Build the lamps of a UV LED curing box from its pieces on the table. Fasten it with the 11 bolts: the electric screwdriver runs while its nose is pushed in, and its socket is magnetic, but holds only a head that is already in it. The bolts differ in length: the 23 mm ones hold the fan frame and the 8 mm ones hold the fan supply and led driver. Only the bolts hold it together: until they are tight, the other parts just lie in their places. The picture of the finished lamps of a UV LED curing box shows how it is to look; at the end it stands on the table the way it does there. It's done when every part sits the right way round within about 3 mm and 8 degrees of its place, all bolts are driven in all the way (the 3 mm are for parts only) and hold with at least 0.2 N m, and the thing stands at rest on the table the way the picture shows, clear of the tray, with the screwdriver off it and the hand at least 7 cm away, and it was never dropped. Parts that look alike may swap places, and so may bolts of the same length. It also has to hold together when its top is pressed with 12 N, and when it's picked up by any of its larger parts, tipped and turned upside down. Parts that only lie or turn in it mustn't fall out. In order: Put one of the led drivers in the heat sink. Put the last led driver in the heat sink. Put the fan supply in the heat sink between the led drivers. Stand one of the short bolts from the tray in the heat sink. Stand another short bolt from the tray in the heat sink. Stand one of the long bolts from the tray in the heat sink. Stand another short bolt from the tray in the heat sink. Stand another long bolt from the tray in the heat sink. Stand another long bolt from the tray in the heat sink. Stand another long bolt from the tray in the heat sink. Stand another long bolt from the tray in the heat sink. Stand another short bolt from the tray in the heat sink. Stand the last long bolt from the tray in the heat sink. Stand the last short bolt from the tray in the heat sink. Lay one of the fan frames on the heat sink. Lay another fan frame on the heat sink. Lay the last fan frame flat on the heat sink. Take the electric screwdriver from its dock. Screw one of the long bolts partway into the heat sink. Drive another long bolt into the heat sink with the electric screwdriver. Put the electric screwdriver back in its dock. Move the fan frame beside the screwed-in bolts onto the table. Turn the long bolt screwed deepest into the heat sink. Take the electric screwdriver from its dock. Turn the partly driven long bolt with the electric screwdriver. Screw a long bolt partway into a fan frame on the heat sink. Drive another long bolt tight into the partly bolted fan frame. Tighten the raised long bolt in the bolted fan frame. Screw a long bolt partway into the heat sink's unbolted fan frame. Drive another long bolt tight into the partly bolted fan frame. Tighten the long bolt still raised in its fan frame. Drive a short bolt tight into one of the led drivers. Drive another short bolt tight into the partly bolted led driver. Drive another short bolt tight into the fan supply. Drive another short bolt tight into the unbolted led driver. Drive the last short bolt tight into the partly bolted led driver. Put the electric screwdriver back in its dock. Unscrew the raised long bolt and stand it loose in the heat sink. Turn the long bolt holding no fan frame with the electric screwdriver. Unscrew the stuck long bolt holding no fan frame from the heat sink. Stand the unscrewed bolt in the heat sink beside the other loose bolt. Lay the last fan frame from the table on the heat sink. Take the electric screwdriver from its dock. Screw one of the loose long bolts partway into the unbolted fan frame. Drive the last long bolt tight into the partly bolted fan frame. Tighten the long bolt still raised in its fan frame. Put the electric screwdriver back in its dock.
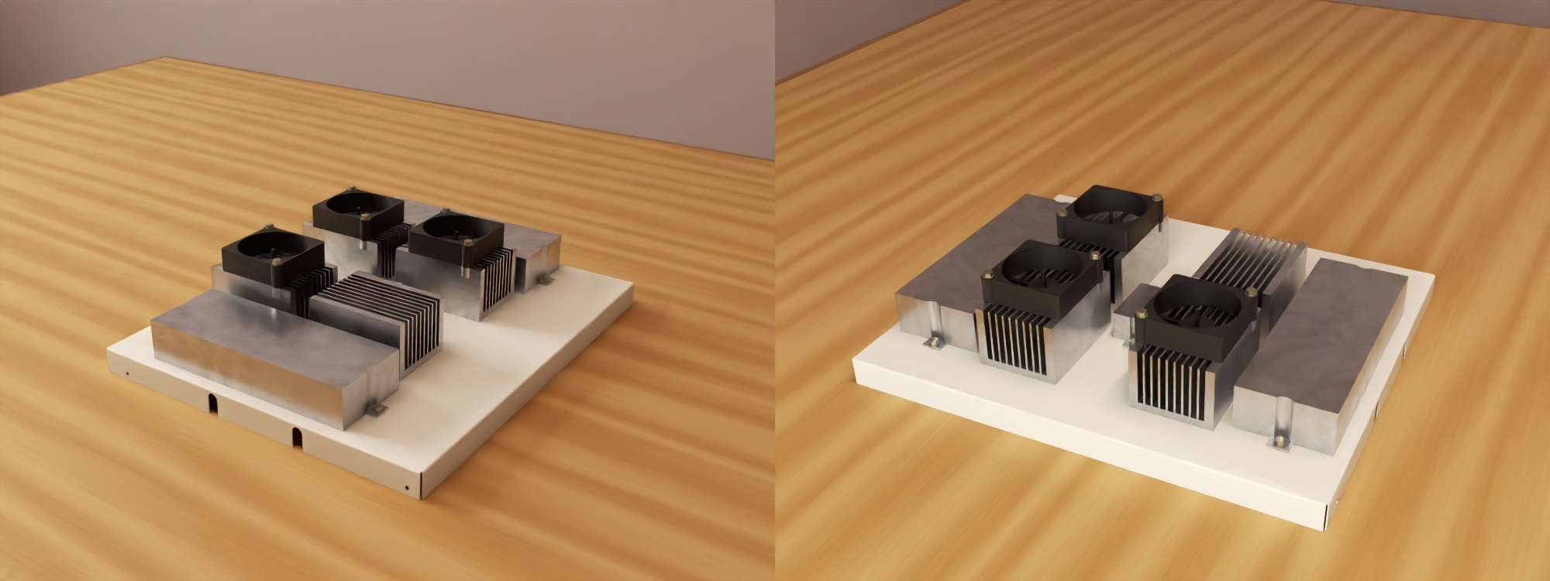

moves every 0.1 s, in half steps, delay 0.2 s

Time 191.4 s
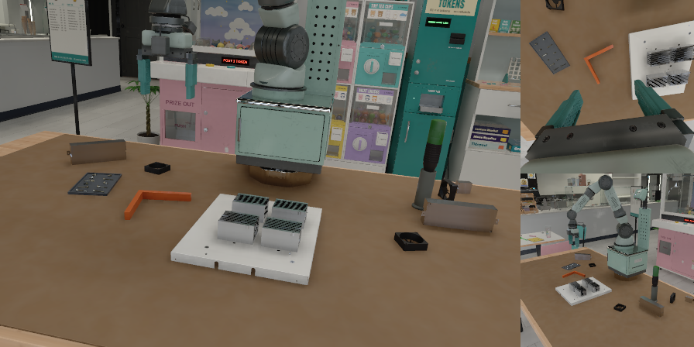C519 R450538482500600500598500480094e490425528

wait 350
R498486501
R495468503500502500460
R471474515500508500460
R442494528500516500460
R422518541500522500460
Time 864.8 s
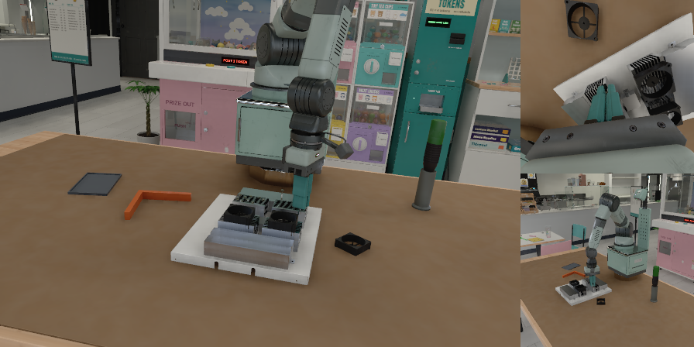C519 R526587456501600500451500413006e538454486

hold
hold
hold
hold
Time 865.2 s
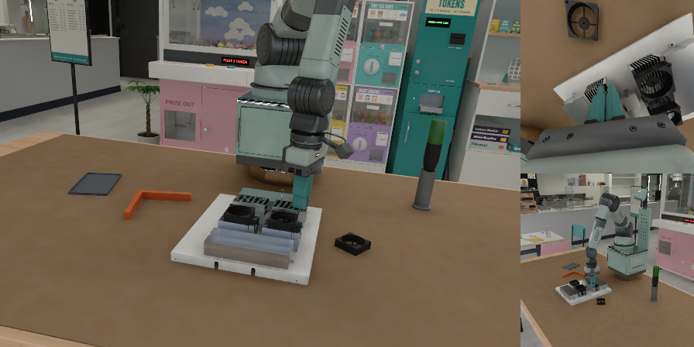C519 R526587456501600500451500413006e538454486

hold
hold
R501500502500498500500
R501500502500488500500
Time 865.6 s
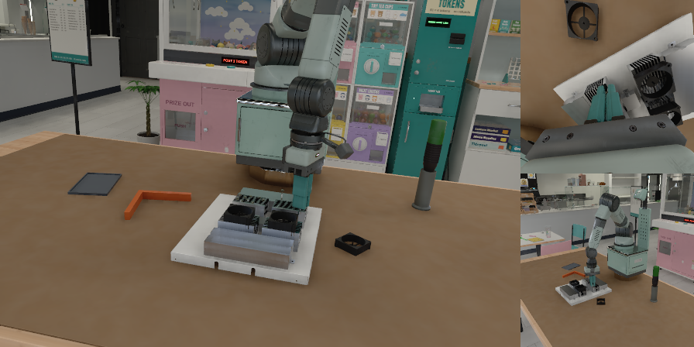C519 R526587456501600500451500413006e538454486

R501500502500480500500
R501500502502476499500
R501500502502474499500
R501500502500474500500
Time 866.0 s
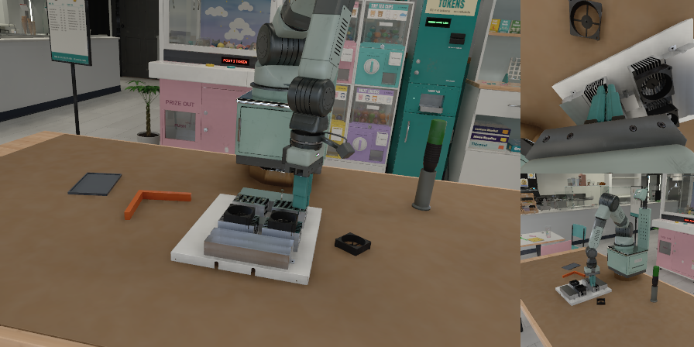C519 R526587456501600500459500409006e537453486

R501500502500476500500
R501500502500476500500
R500500500502476499500
R502500499502474499500
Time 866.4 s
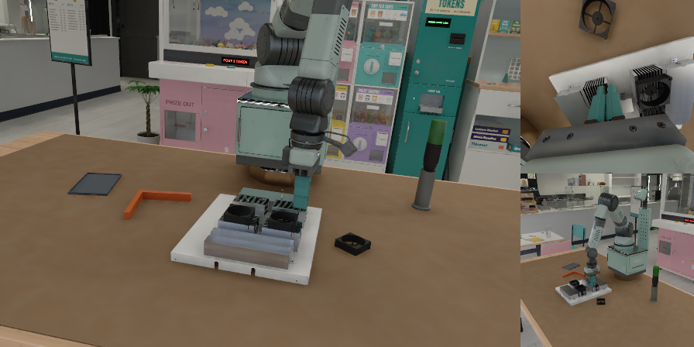C519 R526587456501600500476500403006e536453486

R502500499500476500500
R502500499500476500500
R500500500500478500500
hold
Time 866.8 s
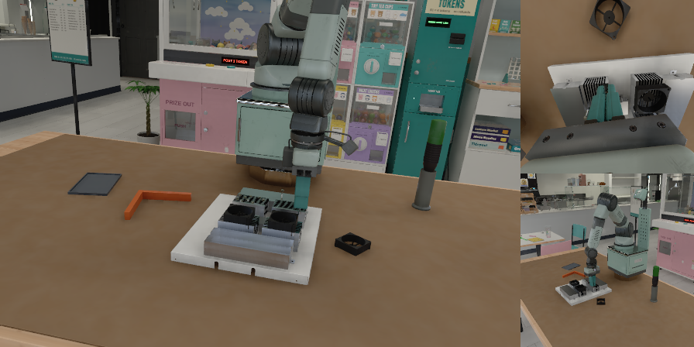C519 R526587456501600500493501400006e534453486

hold
hold
hold
hold
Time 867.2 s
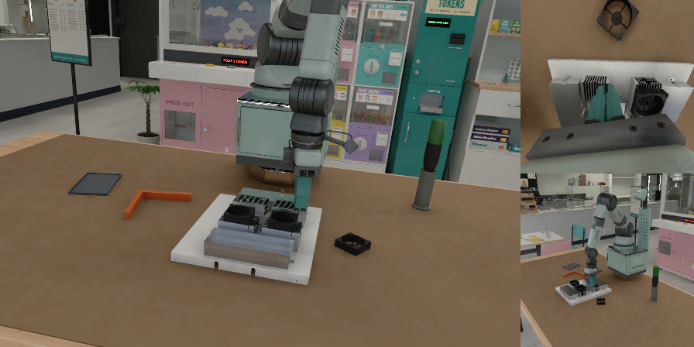C519 R526587457501600501501501400006e534453486

hold
hold
hold
hold
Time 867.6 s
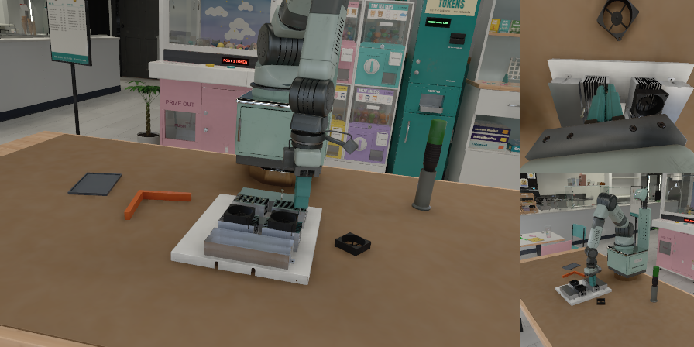C519 R526587457501600501501501400006e534453486

hold
hold
hold
hold
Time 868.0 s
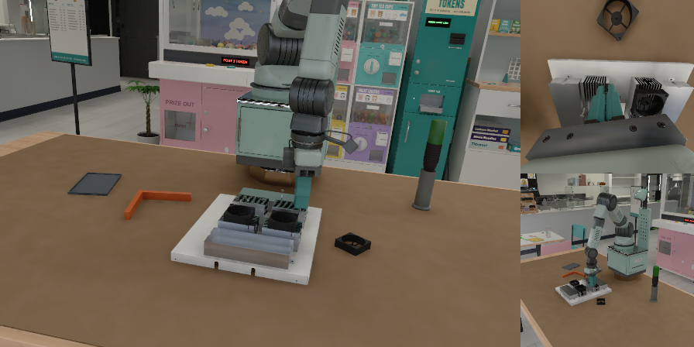C519 R526587457501600501500501400006e534453486

hold
hold
hold
hold
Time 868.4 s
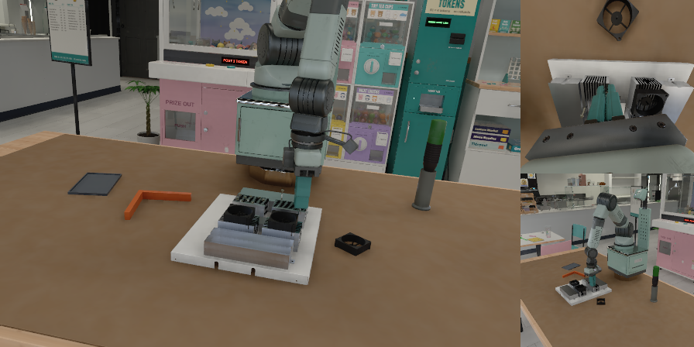C519 R526587457501600501500501400006e534453486

hold
hold
hold
hold
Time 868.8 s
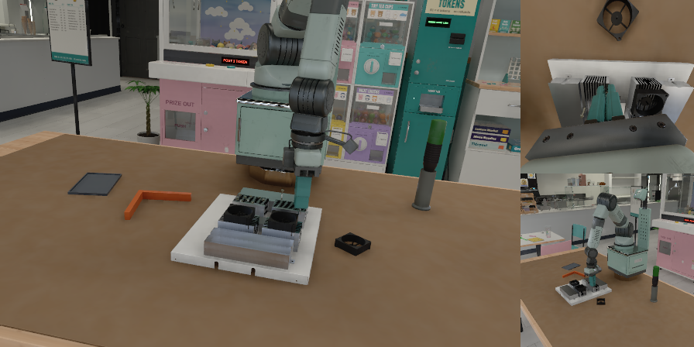C519 R526587457501600501500501400006e534453486

hold
hold
hold
hold
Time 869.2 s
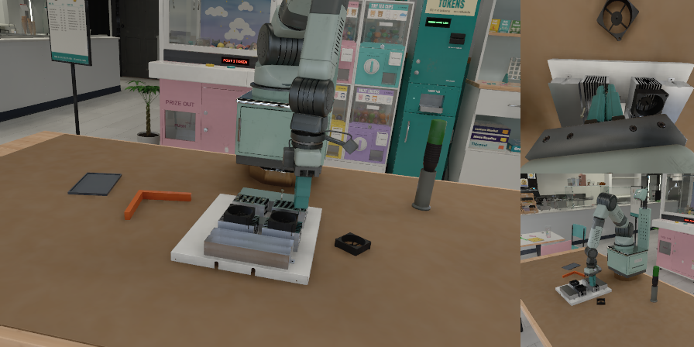C519 R526587457501600501500501400006e534453486

hold
hold
hold
hold
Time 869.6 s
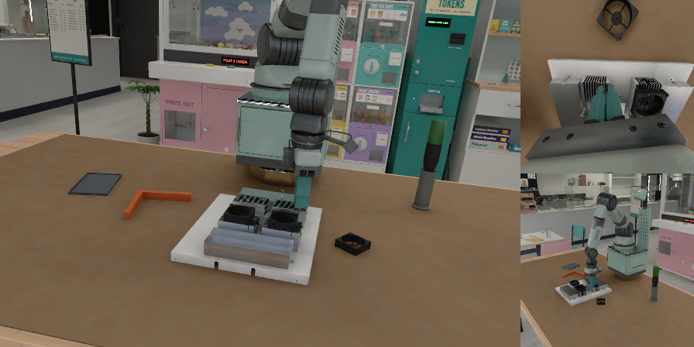C519 R526587457501600501500501400006e534453486

hold
hold
hold
hold
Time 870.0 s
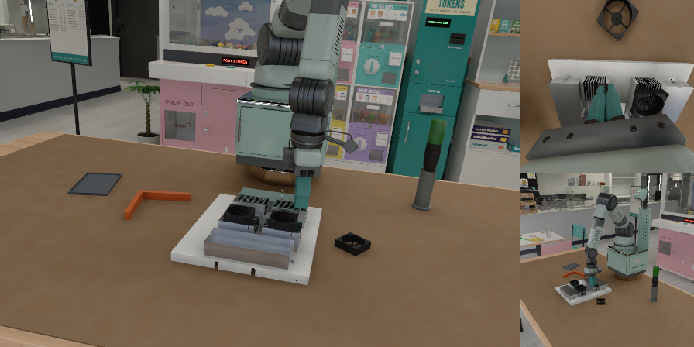C519 R526587457501600501500501400006e534453486

R500500500500500500514
R500500500500500500506
hold
hold
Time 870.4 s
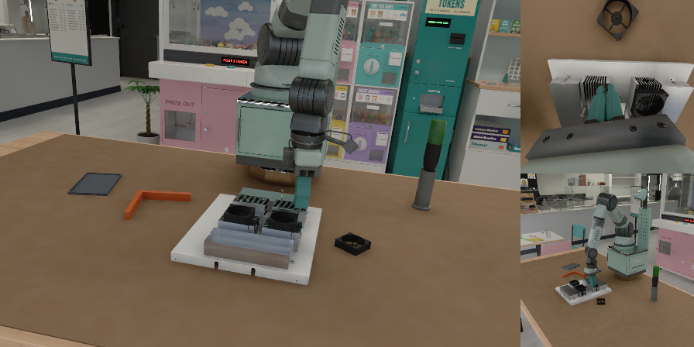C519 R526587457501600501500501400007e534453486

R500498500
R500496500
R500496500
R500496500
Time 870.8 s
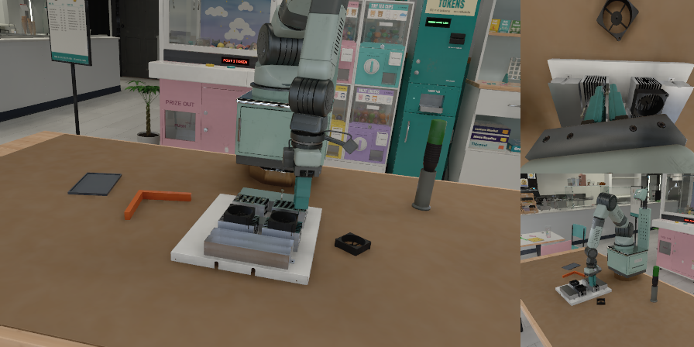C519 R526587456501600501500501400012e534453486

hold
hold
hold
hold
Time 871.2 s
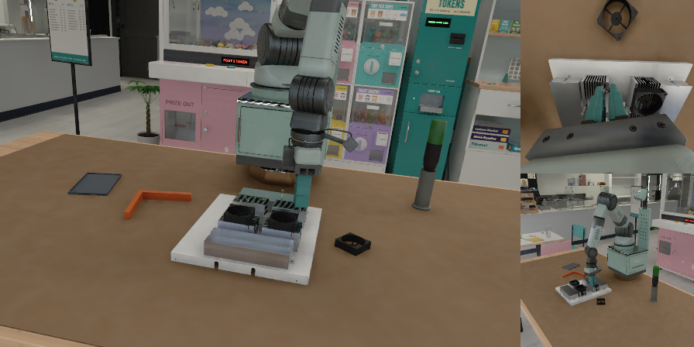C519 R526586456501600501500501400012e534452486

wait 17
R500500500500500500488
hold
hold
hold
hold
hold
hold
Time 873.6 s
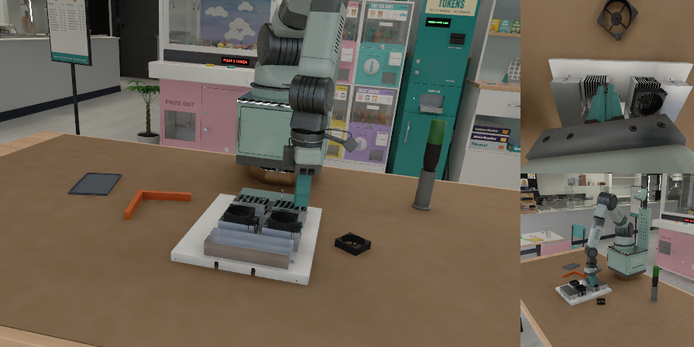C519 R526586457501600501500501400005e534452486

hold
hold
hold
hold
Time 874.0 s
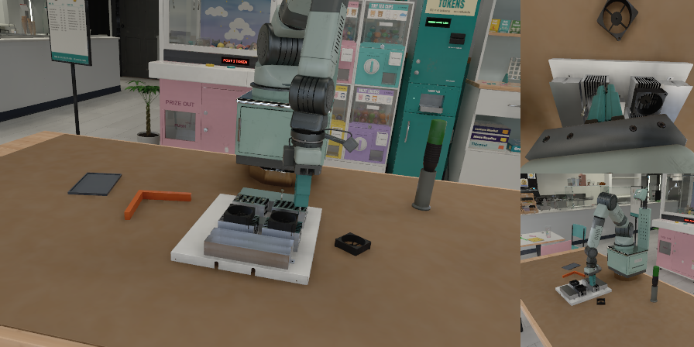C519 R526586457501600501500501400005e534452486

hold
hold
hold
hold
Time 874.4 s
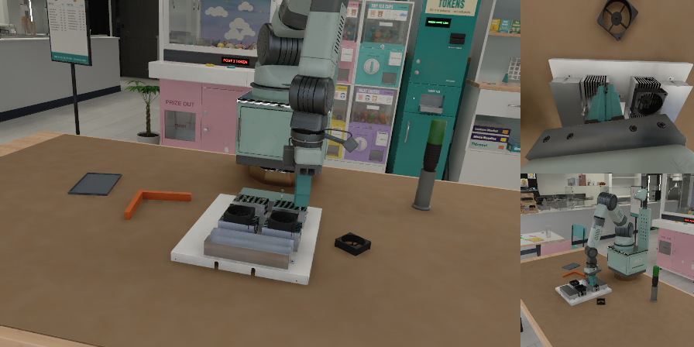C519 R526586457501600501500501400005e534452486

hold
hold
hold
R500500500500496500500
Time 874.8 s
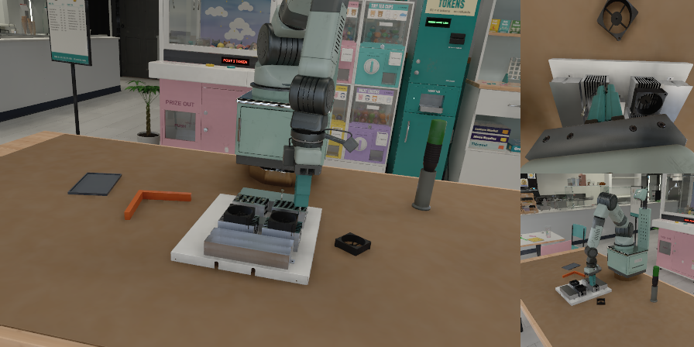C519 R526586457501600501500501400005e534452486

R500498500500486500500
R500498500500474500500
R500498500500470500500
R500498500500468500500
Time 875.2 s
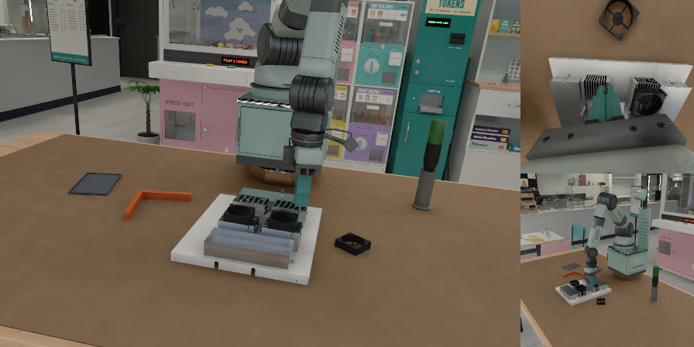C519 R526586457501600501507501400005e533452486

R500498500500468500500
R500498500499468498500
R500498500499468498500
R500498500500470500500
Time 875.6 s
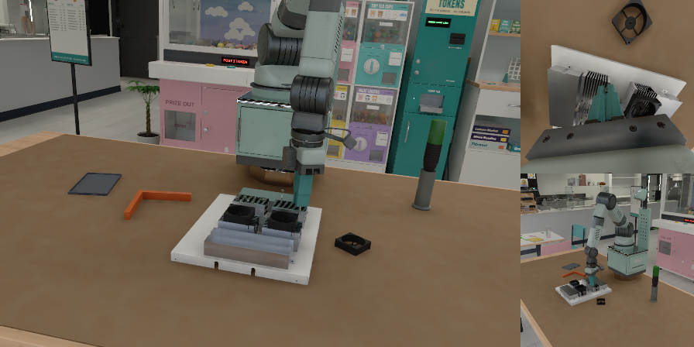C519 R526586457501600501530501405005e531452486

R500498500500470500500
R500498500500468500500
R500500500500468500500
R500500500500470500500
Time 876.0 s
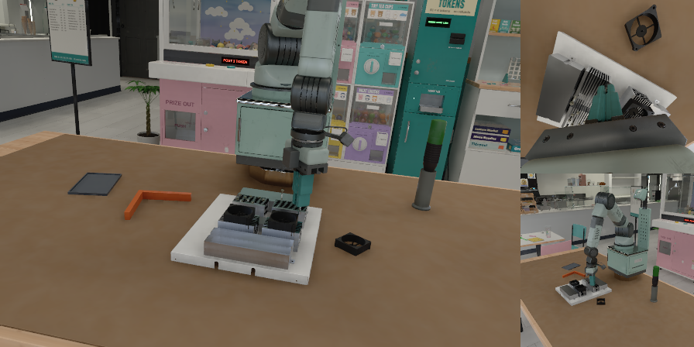C519 R526586457501600500550500414005e529451486

R500500500500470500500
R500500500500470500500
hold
R500500500500494500500
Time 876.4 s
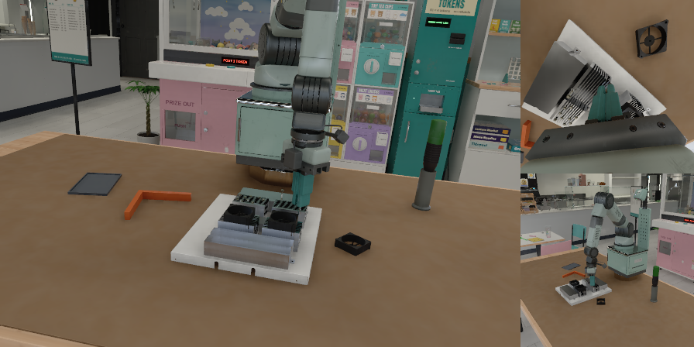C519 R526586457500600501568500427005e527451485

hold
hold
hold
hold
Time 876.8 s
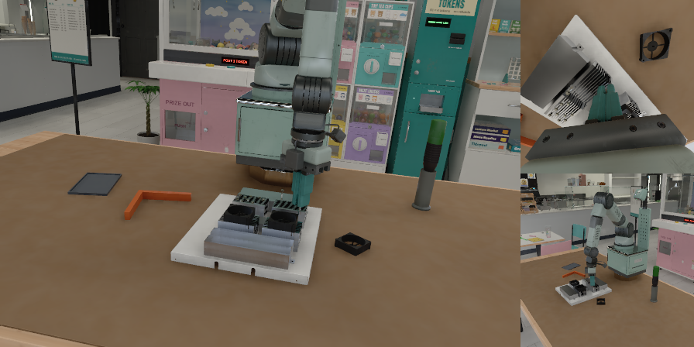C519 R526586457500600501572500430005e527451485

hold
hold
hold
R500500500500498500500
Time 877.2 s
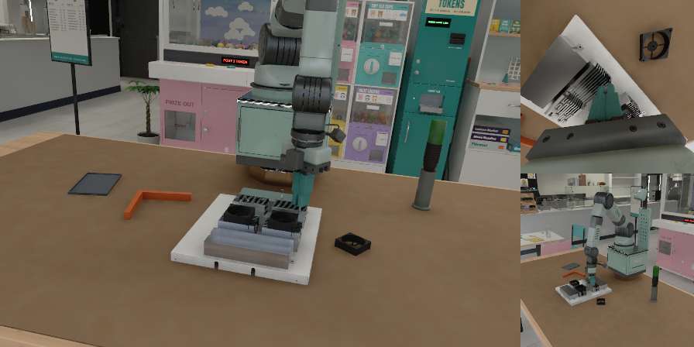C519 R526586457500600501572500430005e527451485

R500500500500486500500
R500500500500474500500
R500500500500468500500
R500500500500468500500
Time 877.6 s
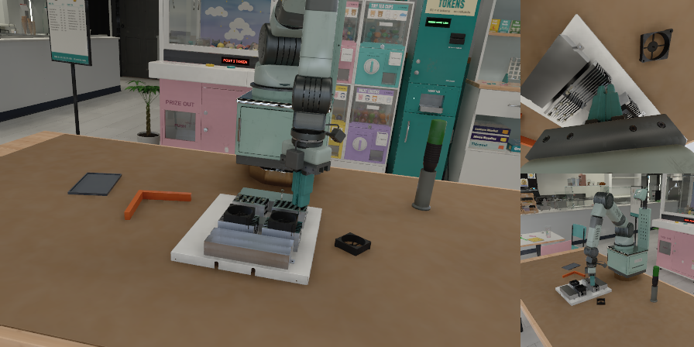C519 R526586457500600501576500435005e527451485

R500500500500468500500
R500500500500468500500
R500500500500468500500
R500500500500470500500
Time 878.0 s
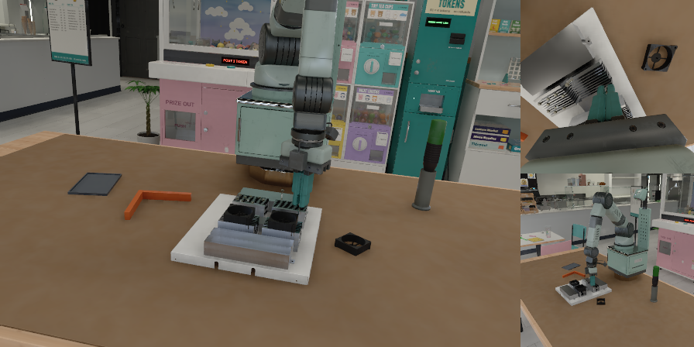C519 R526586457500600500589500454005e525451485

R500500500500468500500
R500500500500468500500
R500500500500468500500
R500500500500470500500
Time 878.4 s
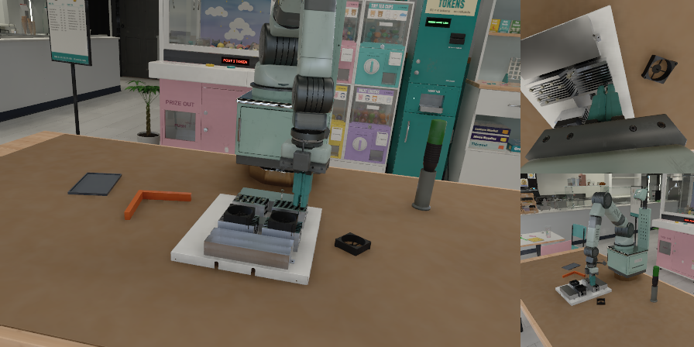C519 R526586457500600500597500475005e523451485

R500500500500468500500
R500500500501470502500
R500500500501482502500
hold
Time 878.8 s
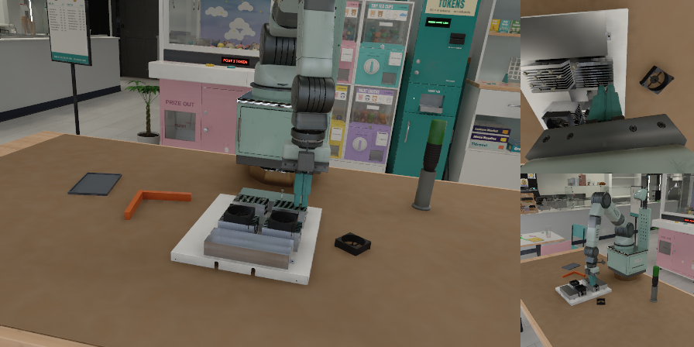C519 R526586457500600500600500497005e522451485

hold
hold
hold
hold
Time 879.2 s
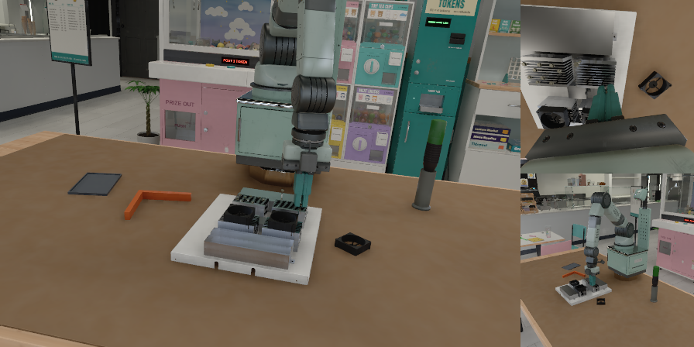C519 R526586457499600501600501503005e522451485

hold
hold
hold
hold
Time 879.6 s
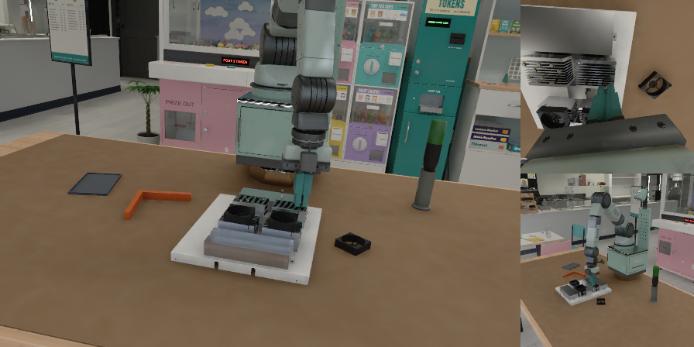C519 R526586457499600501600501503005e522451485

hold
hold
hold
hold
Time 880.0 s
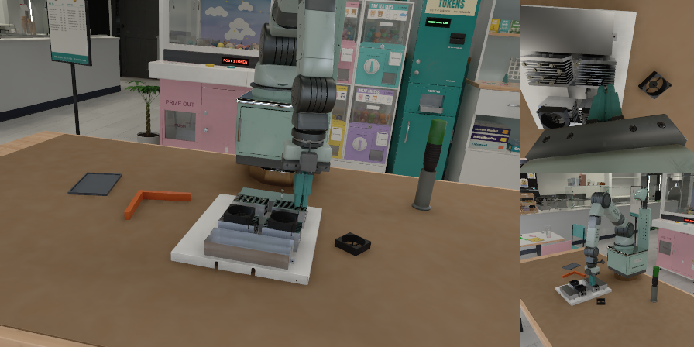C519 R526586457499600501600501503005e522451485

hold
hold
hold
hold
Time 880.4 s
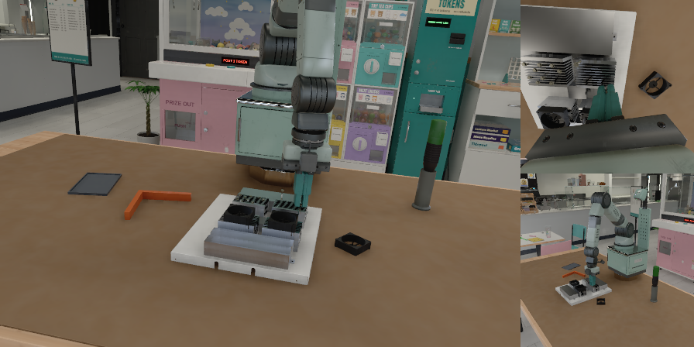C519 R526586457499600501600501503005e522451485

hold
hold
hold
hold
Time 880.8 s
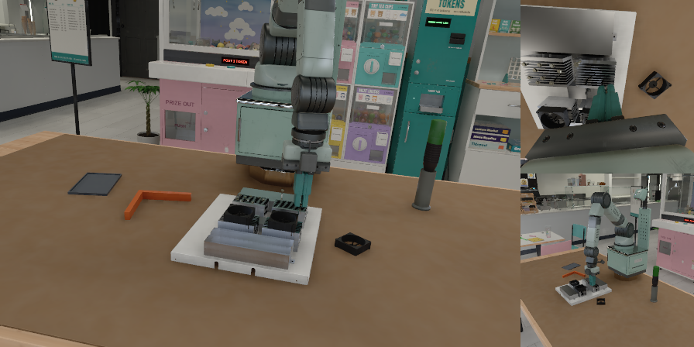C519 R526586457499600501600501503005e522451485

hold
hold
hold
hold
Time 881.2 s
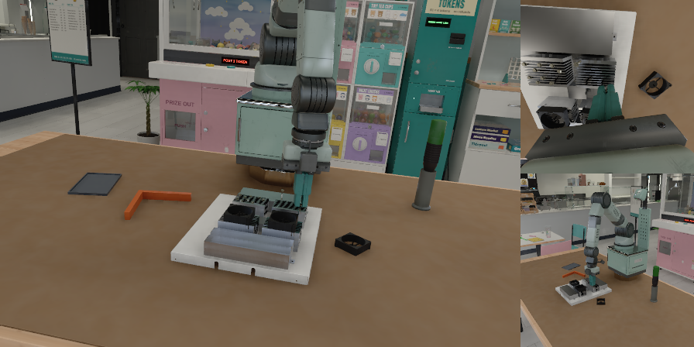C519 R526586457499600501600501503005e522451485

hold
hold
hold
hold
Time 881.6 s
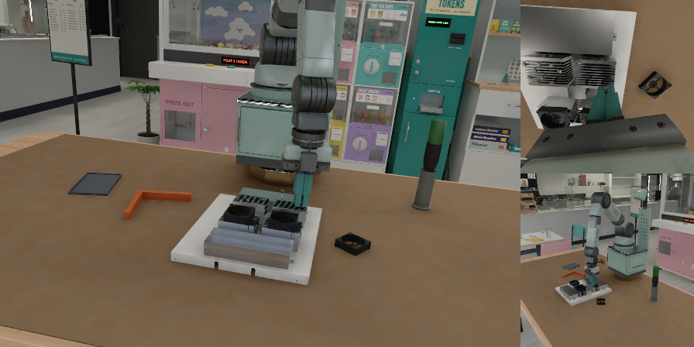C519 R526586457499600501600501503005e522451485

hold
hold
hold
hold
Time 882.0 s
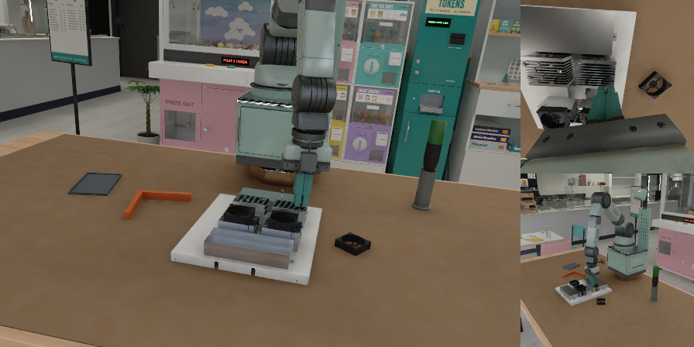C519 R526586457499600501600501503005e522451485

R500500500500490500500
R500500500500476500500
R500500500500460500500
R500500500502444499500
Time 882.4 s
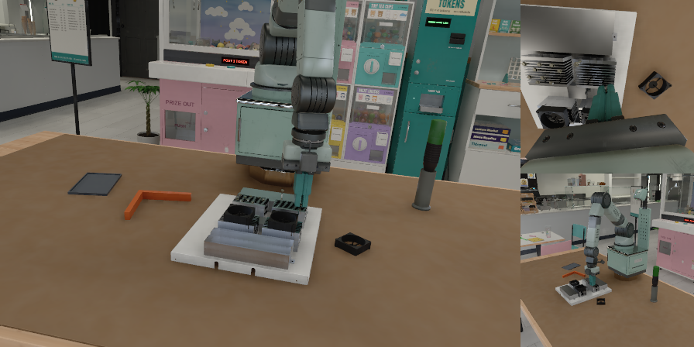C519 R526586457499600501600501508005e522451485

R500500500502424499500
R500500500500408500500
R500500500500400500500
R500500500500398500500
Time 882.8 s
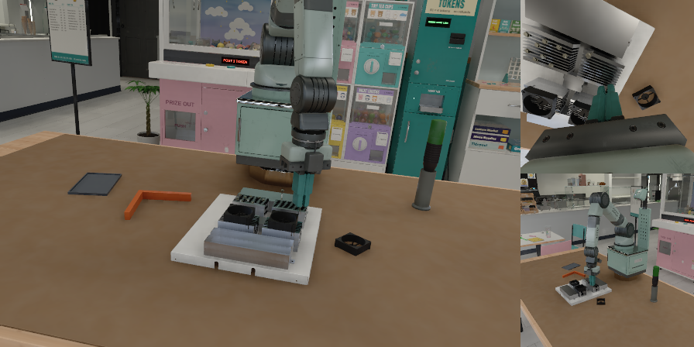C519 R526586457499600501587500550005e517451484

R500500500500400500500
R500500500500400500500
R500500500500400500500
R501500502500400500500
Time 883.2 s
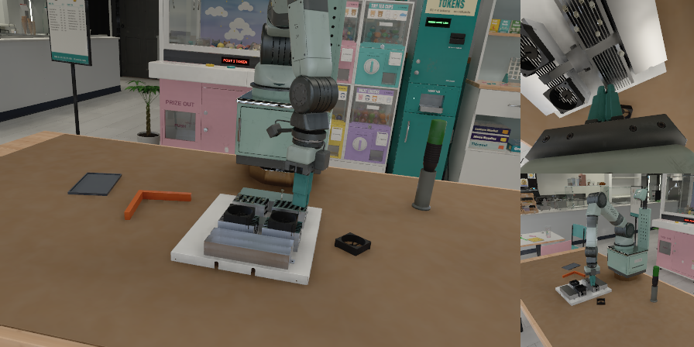C519 R526586457499600500531500595005e512452484

R501500502500396500500
R498500501502396499500
R498500501502398499500
R498500501502398499500
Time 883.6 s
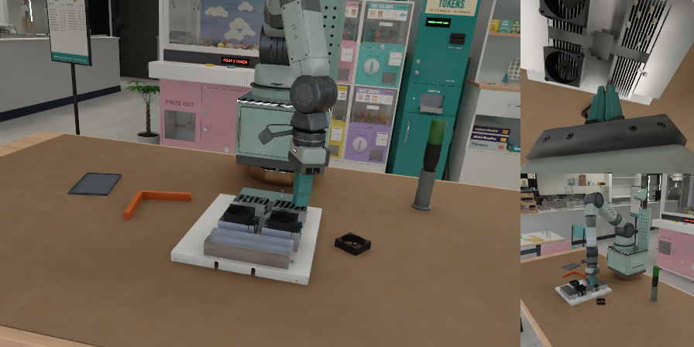C519 R526586456499600499460500592005e504453483

R500500500500398500500
R500502500500398500500
R501500502500400500500
R499500503500398500500
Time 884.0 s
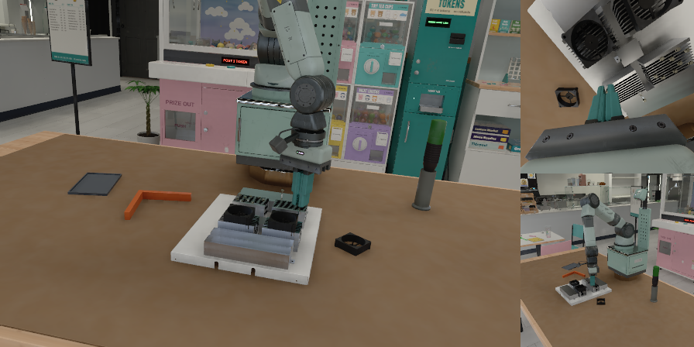C519 R526586456499600499409500542005e495456483

R499500503502408499500
R498500501502420499500
R500500500500440500500
R499500498500456500500
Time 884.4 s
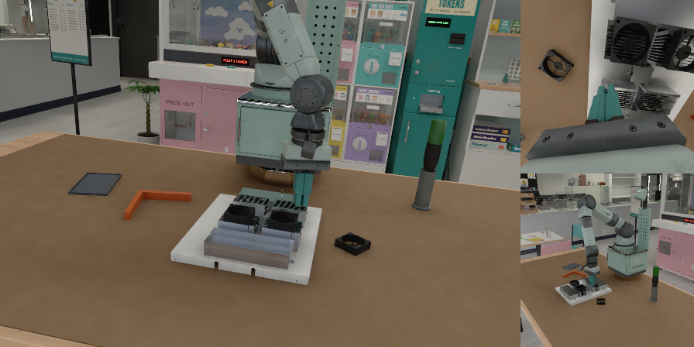C519 R526586457500600499403500475005e488460482

R499500498500474500500
R499500498500488500500
hold
hold
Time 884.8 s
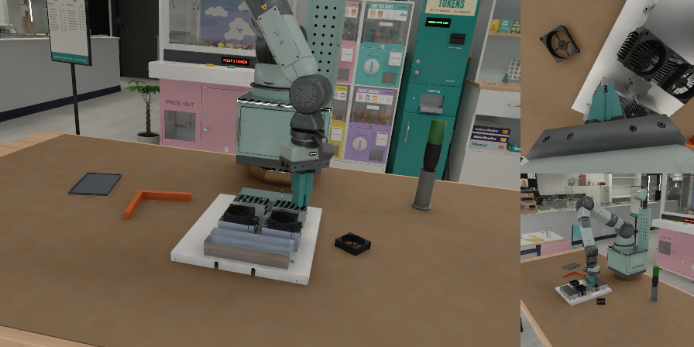C519 R526586457501600500414501450005e485461482

hold
hold
hold
hold
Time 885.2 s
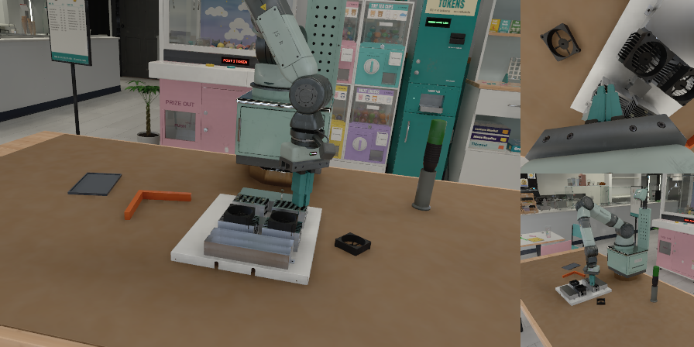C519 R526586457501600500414501449005e485461482

R499502498500502500515
R499502498500502500506
hold
hold
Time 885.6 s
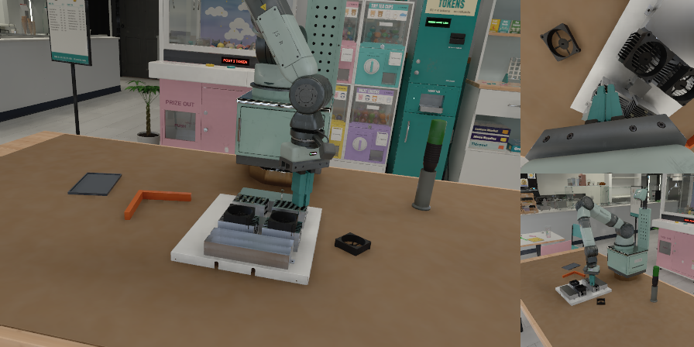C519 R526586457501600500414501449005e485461482

R500500500498504501500
R501498502500518500500
R501498502500534500500
R500500500501552502500
